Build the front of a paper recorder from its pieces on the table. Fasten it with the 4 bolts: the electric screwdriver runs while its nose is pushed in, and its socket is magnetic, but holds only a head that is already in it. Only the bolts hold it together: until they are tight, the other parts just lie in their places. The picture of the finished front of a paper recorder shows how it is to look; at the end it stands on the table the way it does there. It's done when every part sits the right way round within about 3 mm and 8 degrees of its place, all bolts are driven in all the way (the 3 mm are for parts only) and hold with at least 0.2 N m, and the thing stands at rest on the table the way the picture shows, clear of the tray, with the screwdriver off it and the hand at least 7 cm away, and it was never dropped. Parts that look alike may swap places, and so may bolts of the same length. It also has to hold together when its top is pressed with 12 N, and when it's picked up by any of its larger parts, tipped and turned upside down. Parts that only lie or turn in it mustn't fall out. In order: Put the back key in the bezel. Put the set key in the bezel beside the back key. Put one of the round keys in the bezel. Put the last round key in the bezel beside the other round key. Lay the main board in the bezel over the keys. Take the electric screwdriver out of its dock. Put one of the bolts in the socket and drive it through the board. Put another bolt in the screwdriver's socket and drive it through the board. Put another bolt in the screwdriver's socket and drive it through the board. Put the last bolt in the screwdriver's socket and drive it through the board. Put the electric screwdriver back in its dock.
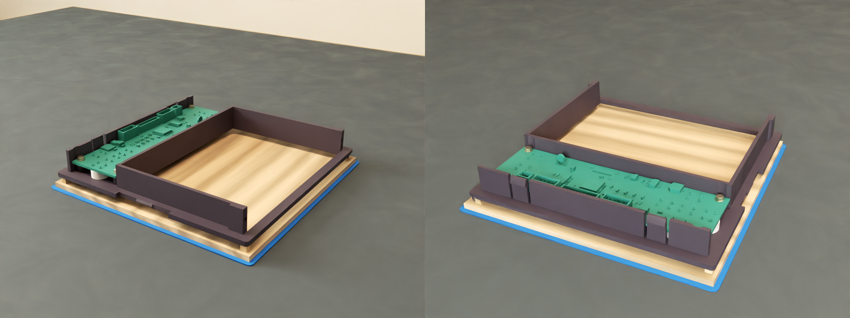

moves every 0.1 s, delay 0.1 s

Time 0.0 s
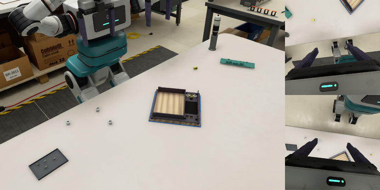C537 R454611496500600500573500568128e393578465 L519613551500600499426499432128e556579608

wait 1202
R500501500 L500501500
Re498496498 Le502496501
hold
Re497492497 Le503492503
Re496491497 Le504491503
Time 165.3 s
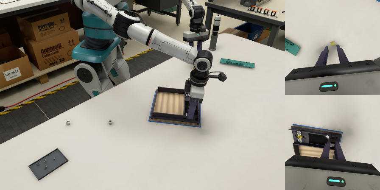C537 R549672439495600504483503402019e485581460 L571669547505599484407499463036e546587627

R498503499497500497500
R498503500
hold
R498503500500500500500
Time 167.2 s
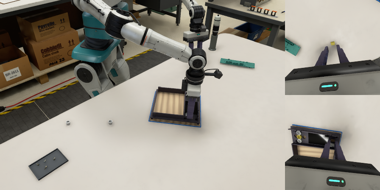C537 R549672439501600500483500401019e480579456 L571669546505599484407499463036e546587627

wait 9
R499503498
hold
R499503497
hold
R499502499
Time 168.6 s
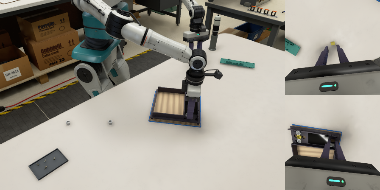C537 R549672439500600500483500401019e480579456 L571669546505599484407499463036e546587627

R500502500
hold
hold
hold
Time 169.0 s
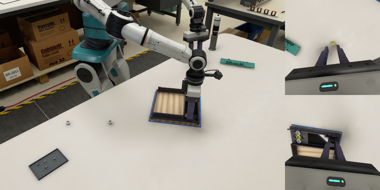C537 R549673439500600500483500401019e480579456 L571669546505599484407499463036e546587627

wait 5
R500501500
R500502500
hold
R500502500
hold
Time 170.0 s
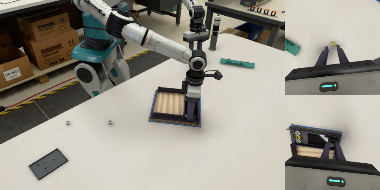C537 R549673439500600500483500401019e480579456 L571669546505599484407499463036e546587627

R500501500500500500515
R500501500500500500505
hold
hold
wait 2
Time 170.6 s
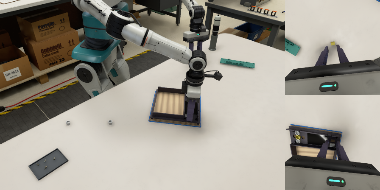C537 R549674439500600500483500401034e480580456 L571669546505599484407499463036e546587627

hold
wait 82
R500499500 L500501500500500500491
R500495500 L499506499
R500490500 L498511499
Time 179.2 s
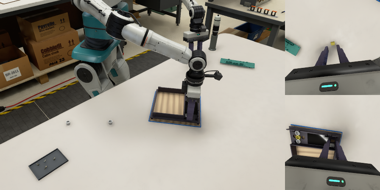C537 R549673439500600500483500401024e480579456 L571669546505599484407499463036e546587627

R499484500 L499513499
R499479500 L500513499
R499477500 L500511499
R499477501 L500508499
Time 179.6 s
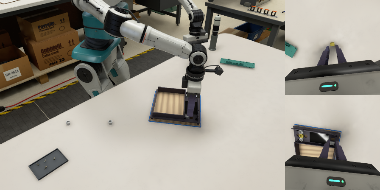C537 R549667439501600500483500402024e478576455 L571674546505599484407499463027e545590626

R500481500
R500487499
R500494500
hold
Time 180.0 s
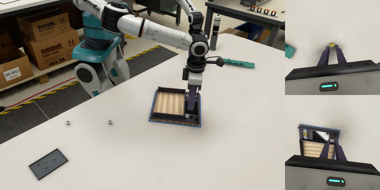C537 R549659439500600500483500401024e477572453 L571676546505599484407499463027e545591625

hold
hold
R500500500
hold
hold
L500500500500500500481
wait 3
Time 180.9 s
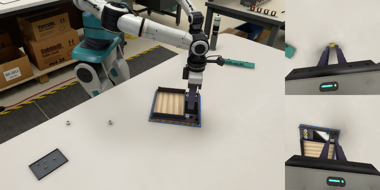C537 R549658439500600500483500401024e477572453 L571676546505599484407499463018e545591625

hold
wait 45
R500500501 L500499500
R502496508501502501500 L500493500
R504490517503503502500 L500484500
